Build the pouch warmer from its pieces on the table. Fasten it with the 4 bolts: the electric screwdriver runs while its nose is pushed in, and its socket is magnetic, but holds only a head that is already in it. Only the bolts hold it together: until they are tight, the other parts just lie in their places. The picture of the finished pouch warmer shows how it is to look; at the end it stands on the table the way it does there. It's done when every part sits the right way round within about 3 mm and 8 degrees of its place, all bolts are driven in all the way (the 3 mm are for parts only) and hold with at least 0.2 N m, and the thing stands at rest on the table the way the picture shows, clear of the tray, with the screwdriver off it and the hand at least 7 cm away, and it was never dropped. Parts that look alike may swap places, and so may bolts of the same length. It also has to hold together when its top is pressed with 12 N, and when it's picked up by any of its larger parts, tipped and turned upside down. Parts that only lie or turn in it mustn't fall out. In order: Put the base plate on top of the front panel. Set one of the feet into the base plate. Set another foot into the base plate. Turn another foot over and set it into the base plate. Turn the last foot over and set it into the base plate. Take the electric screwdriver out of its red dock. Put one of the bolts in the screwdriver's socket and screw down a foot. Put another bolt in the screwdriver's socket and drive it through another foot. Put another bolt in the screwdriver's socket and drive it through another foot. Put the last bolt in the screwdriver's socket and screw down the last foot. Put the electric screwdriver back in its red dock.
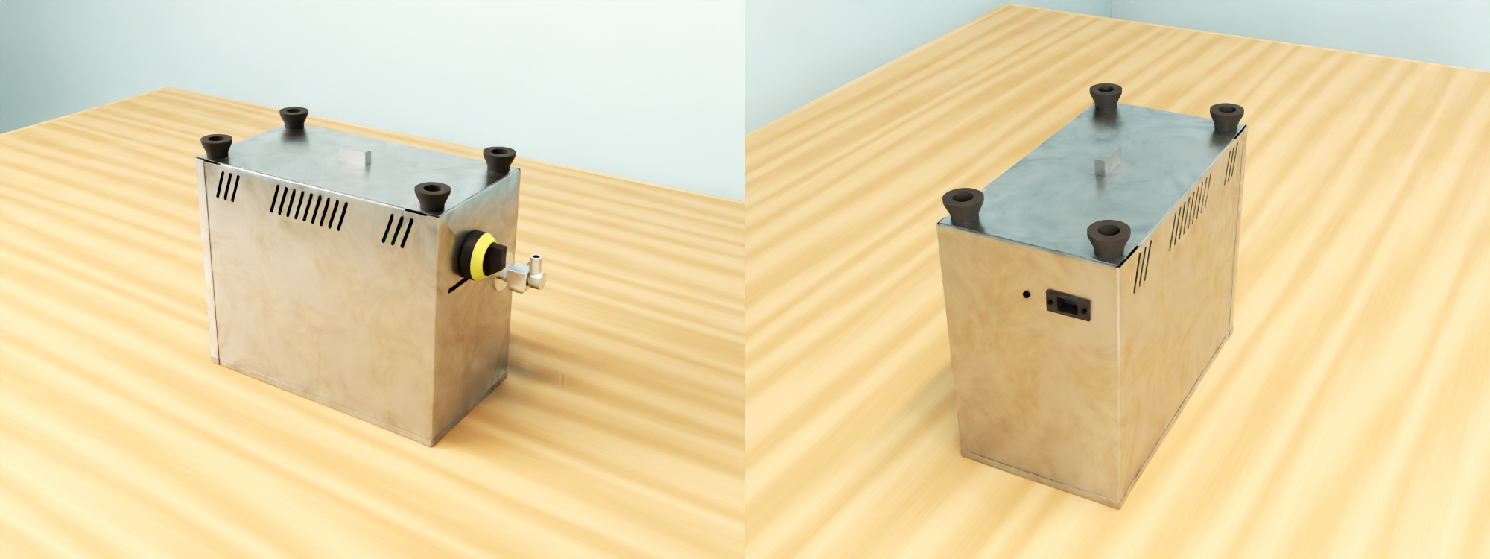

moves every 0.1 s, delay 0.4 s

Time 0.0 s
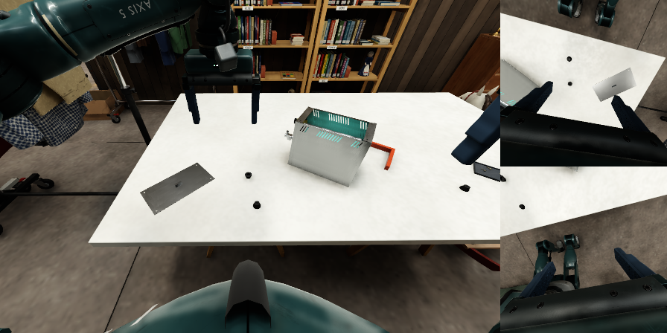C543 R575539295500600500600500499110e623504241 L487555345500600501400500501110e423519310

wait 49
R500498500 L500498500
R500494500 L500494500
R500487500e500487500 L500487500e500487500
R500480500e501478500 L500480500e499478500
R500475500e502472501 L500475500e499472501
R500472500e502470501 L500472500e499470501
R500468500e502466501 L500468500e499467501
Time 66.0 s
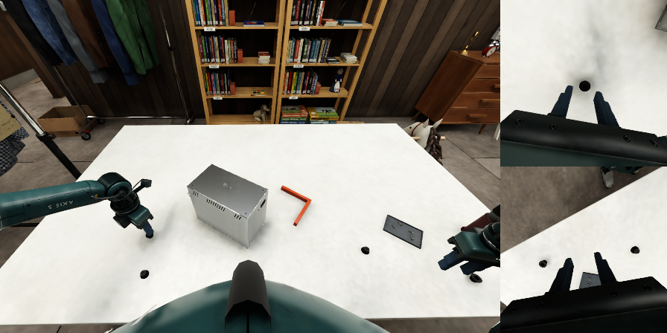C543 R630637297499600500406500535040e622577223 L411651336499600500586501449040e378559280

R536502502500532499500
R537500502500532500500
R538500502500532500500
R537503502500532499500
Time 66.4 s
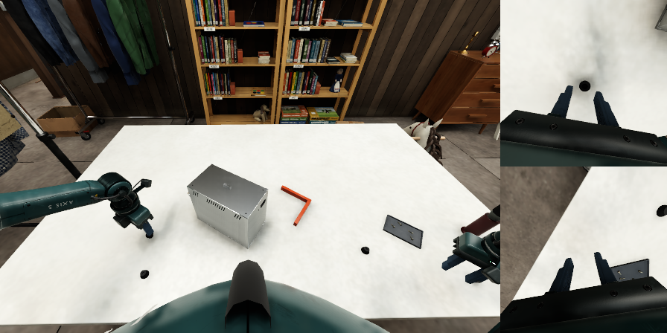C543 R641645297499600500433499574040e621581226 L411651336499600500586501449040e378559280

R533507502500529499500
R523513501500521499500
R513517501500512500500
R505513500
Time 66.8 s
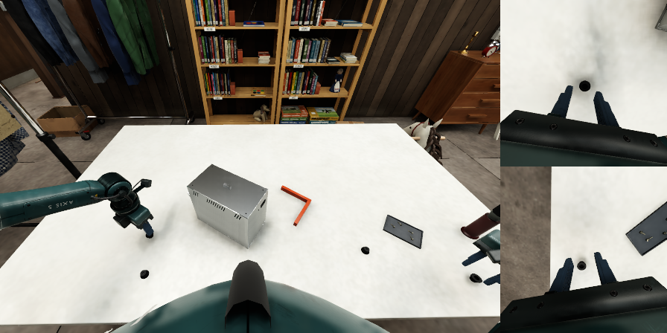C543 R657645298499600500474500596040e621581233 L411651336499600500586501449040e378559280

hold
hold
R500500500500500499500
hold
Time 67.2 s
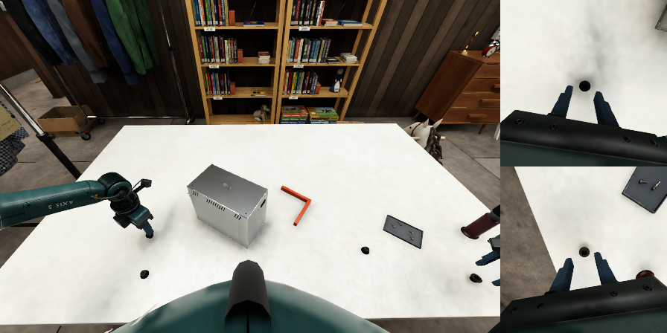C543 R665651298499600500500500600040e621583239 L411651336499600500586501449040e378559280

hold
hold
hold
hold
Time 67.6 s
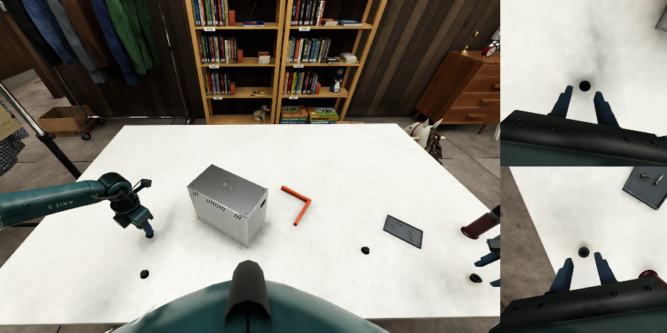C543 R665651298500600500500500600040e621583239 L411651336499600500586501449040e378559280

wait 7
R500501500
R499508500
R499516501
R499518501
R500515501
R500513500
R500512500
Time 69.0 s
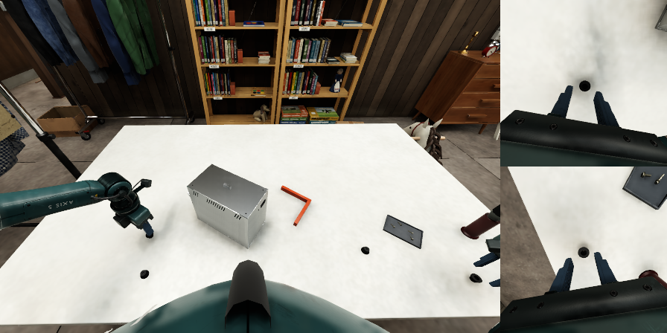C543 R665653298500600500500500600040e620584240 L411651336499600500586501449040e378559280

R500508500
hold
hold
R500500500500500500460
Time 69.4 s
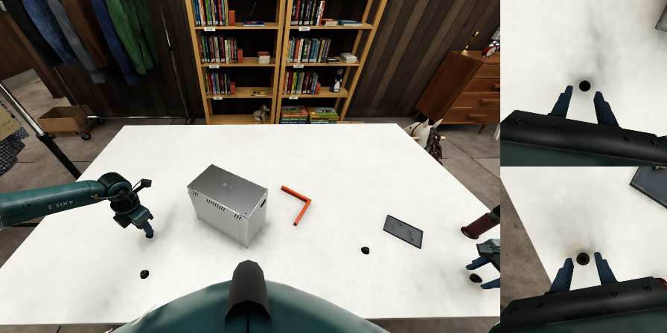C543 R665660298500600500500500600040e618585243 L411651336499600500586501449040e378559280

hold
hold
hold
hold
hold
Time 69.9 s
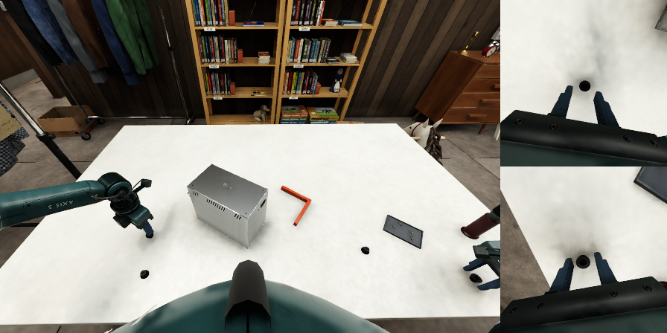C543 R665661298500600500500500600035e618586243 L411651336499600500586501449040e378559280

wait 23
R499497500
R496488501e501500494
R491479503500499500500
R479473507500498500500
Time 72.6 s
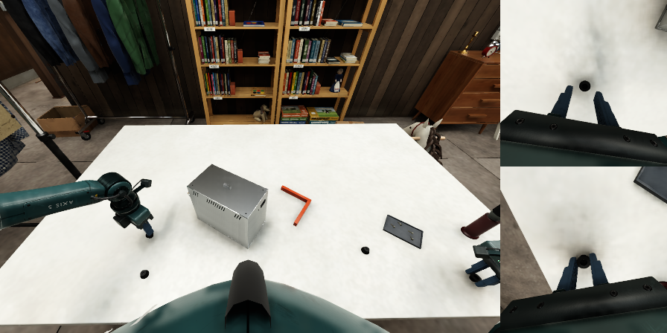C543 R665661298500600500500500600023e618586243 L411651336499600500586501449040e378559280

R467472510500497500500
R457475512500496501500
R452480514500495501500e497505492
R450483516500495501500
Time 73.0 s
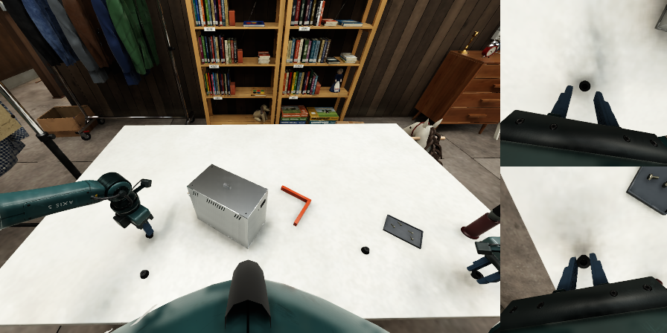C543 R661653300501600500499500600023e619585238 L411651336499600500586501449040e378559280

R450484516500495501500
R450484516500495501500
R450484515500495501500
R450484515500496500500e493509513
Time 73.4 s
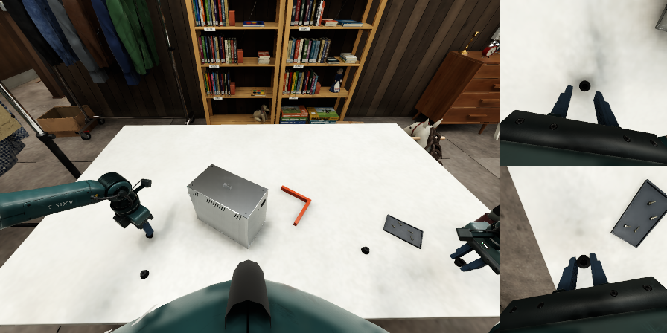C543 R642644306501600500492500600023e618586234 L411651336499600500586501449040e378559280

R450484515500496500500
R450485515500495501500e499499519
R451484515500495501500e505490522
R452484514500495501500e504490525
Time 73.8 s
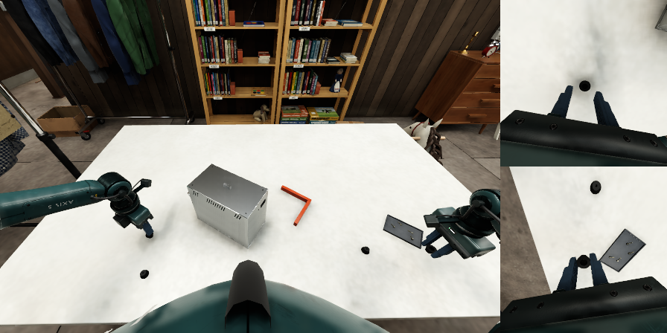C543 R621637312500600500486500599023e617588237 L411651336499600500586501449040e378559280

R451484514500495501500e502491528
R451484515500495501500e501489532
R451484516500496500500e498489536
R451484515500496500500e494490538
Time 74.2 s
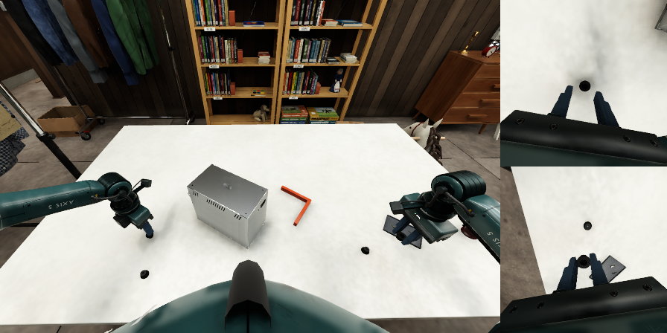C543 R601631319500600500479500598023e617587246 L411651336499600500586501449040e378559280

R451484514500495501500e491490539
R451484515500495501500e488489539
R452484516500495501500e484488541
R451484516500495501500e482486542
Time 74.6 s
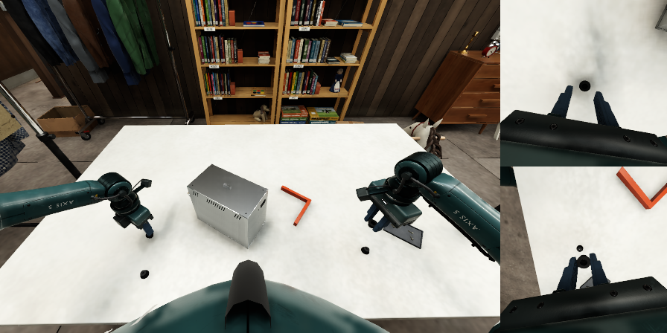C543 R580624325501600500473500596023e616583261 L411651336499600500586501449040e378559280

R450484515500495501500e479483541
R450483515500495500500e476479541
R450482515500495500500e473478540
R451483514500496501500e471479537
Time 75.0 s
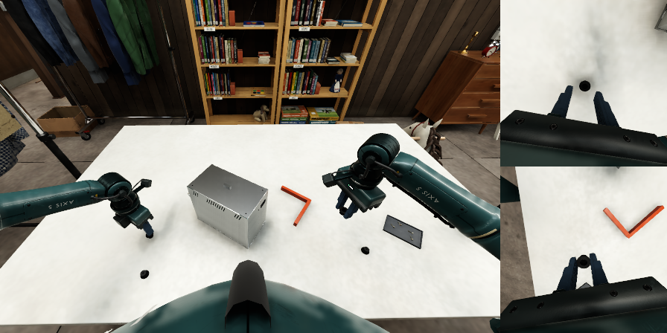C543 R560617332500600500465500594023e610578278 L411651336499600500586501449040e378559280

R451484514500496501500e466482533
R451484515500495500500
R450485515501495500500e460482528
R451486514501495500500
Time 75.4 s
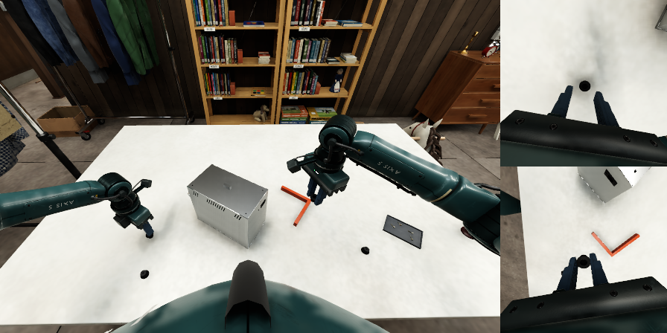C543 R539610338500600500459500591023e599569295 L411651336499600500586501449040e378559280

R456489513500496501500
R468498509500497501500
R481505506
R491505503
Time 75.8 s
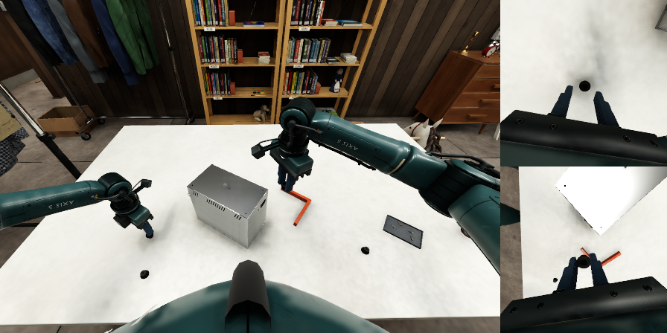C543 R519604345501600500453500588023e582562307 L411651336499600500586501449040e378559280

hold
hold
hold
hold
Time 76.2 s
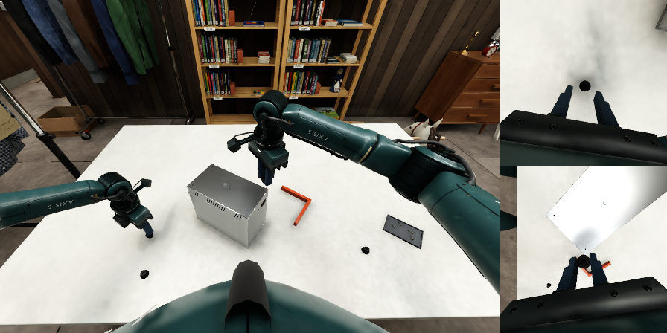C543 R509604347500600500451500587023e573561310 L411651336499600500586501449040e378559280

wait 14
R500501500
R500507501
R500515501
R499519501
R499518501
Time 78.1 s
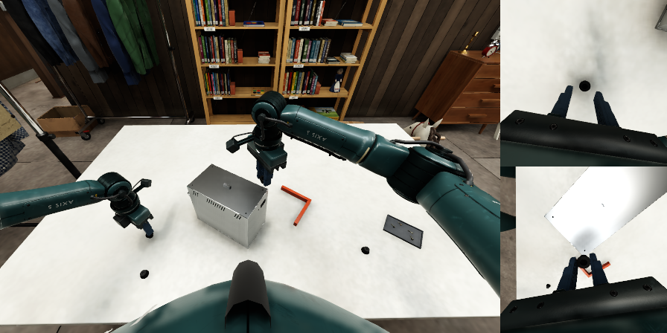C543 R509604348500600500451500587023e573561310 L411651336499600500586501449040e378559280

R500514501
R500510500
R501507500
R501505500
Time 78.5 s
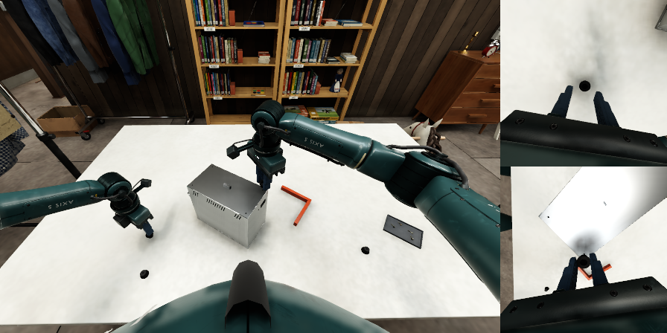C543 R509611348500600500451500587023e573564309 L411651336499600500586501449040e378559280

R500503501
hold
hold
hold
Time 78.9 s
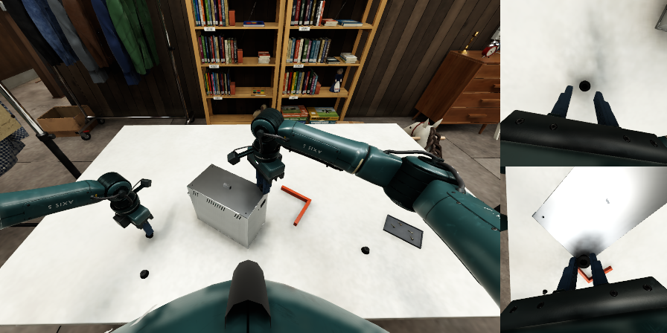C543 R509614348500600500451500587023e573566309 L411651336499600500586501449040e378559280

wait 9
R500502500500500500515
hold
hold
hold
hold
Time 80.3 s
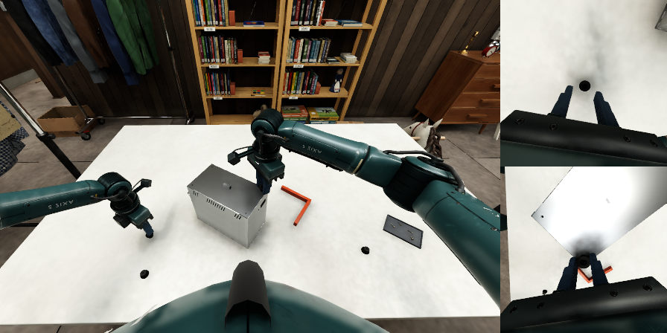C543 R509614348500600500451500587025e573566309 L411651336499600500586501449040e378559280

hold
hold
hold
hold
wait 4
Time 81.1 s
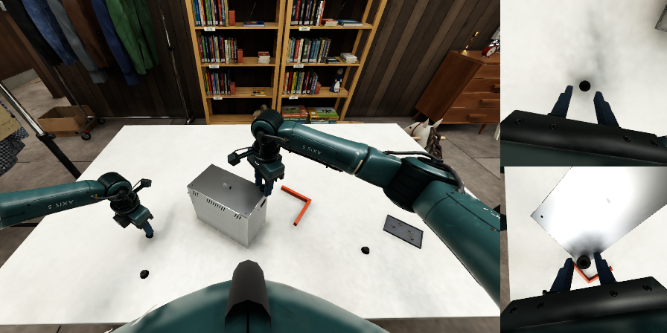C543 R509615348500600500451500587038e573566309 L411651336499600500586501449040e378559280

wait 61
R500496500 L500503500
R501485500 L501511500
R507478498500500500505 L502516499
R521480493 L502516499
R536488488500500500497 L501513500
R546497485 L501512500
R549507483 L500510500
R549514484
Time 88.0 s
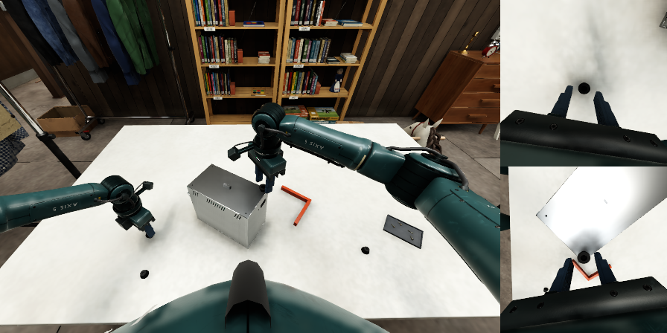C543 R511609347500600500451500587043e577563308 L412655336499600500586501449040e380562281

R548519485 L500502500500500501460
R547522485
R547524485 L500500500500500500500
R546525485
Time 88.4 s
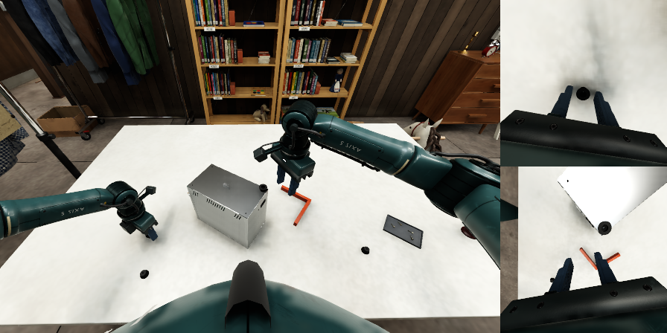C543 R530609341500600501451499587040e595564300 L412660336499600500586501449040e381564282

R545526485500499500500 L500500500
R545527486
R545527487
R545527487
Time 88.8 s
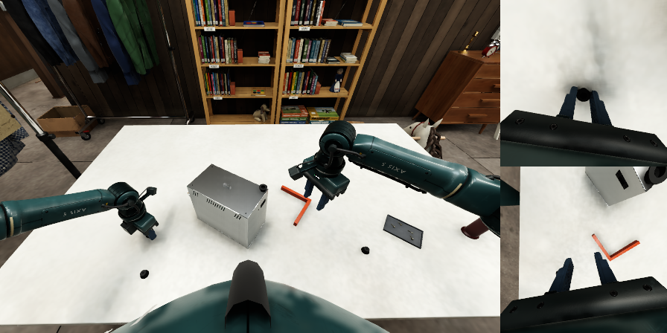C543 R549618335500600500451499587040e610566286 L412660336498600500586501449023e381564282

R545527486
R544527486
R543529487
R539531488e509493483
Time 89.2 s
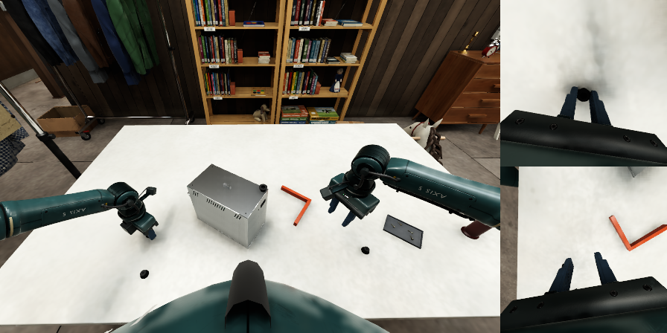C543 R568629328499600500450499586040e620564272 L412660336498600500586501449023e381564282

R532531490
R520526494
R510519496
R503510499
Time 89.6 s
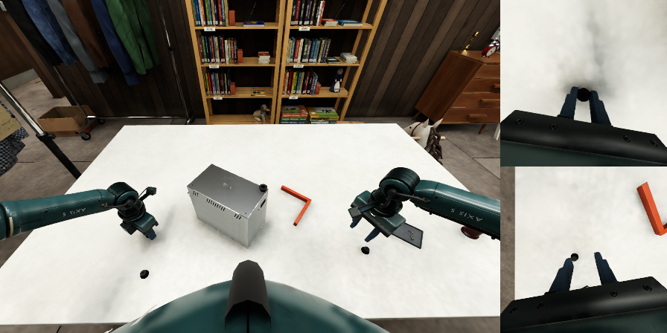C543 R586641323499600500450499587040e626562262 L412660336498600500586501449023e381564282

hold
hold
hold
hold
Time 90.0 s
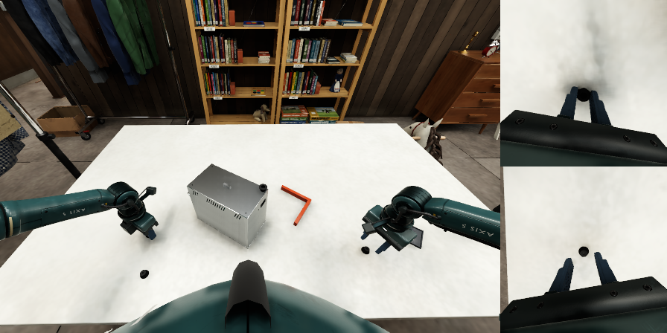C543 R594651320499600500450500587040e626562261 L412660336498600500586501449023e381564282

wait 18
L501493500
L502483501
L505472503
L511465505
L517460507e499483505
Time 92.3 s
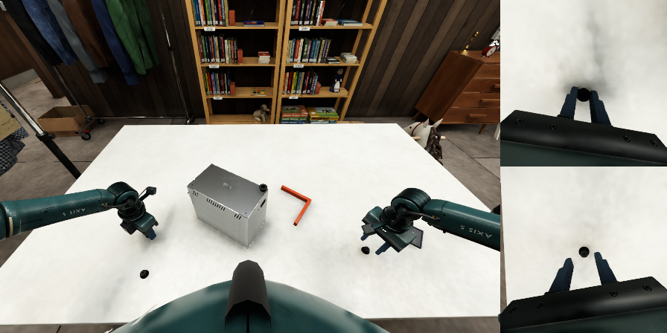C543 R594651320500600500450499587040e626562261 L412660336498600500586501449023e381563282

L521457510
L523456511
L525458511
L526458512
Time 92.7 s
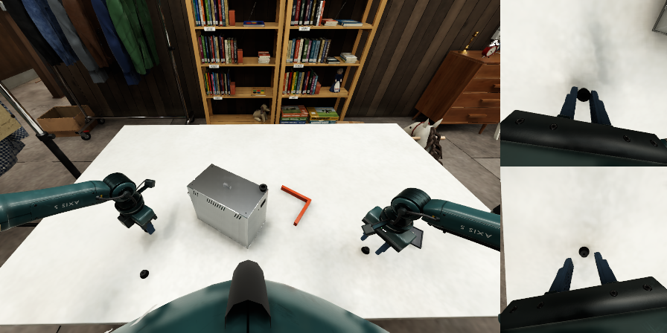C543 R594651320500600500450499587040e626562261 L415648337498600500586501449023e379558282

L526458512
L526458512
L526458511
L527459512
